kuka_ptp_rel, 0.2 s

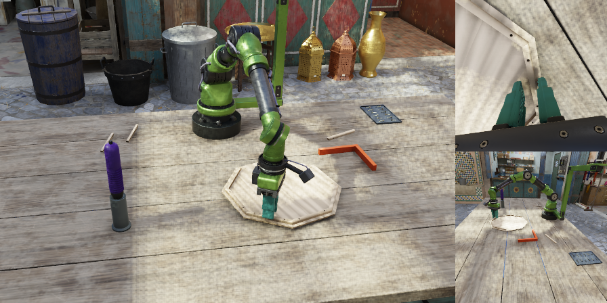R joints -9 51 -5 70 -15 70 102, 533 60 796, -1 0 -100, 88 -47 -1, 22. Camera 1481 -205 1527, -86 14 -50, 16 99 1

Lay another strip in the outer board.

PTP_REL {A1 -1.62, A2 -3.98, A3 0.19, A4 3.77, A5 -0.45, A6 0.18, A7 -0.19}
